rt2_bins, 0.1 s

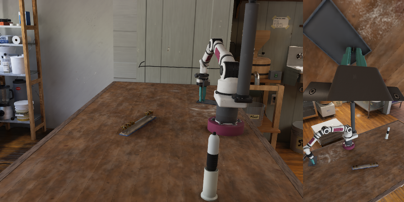R 68 -523 17, -1 3 -100, 91 41 0, 12. Camera 251 1308 470, 8 -96 -25, -100 -9 2

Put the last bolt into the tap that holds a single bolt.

0 129 127 128 129 129 128 217
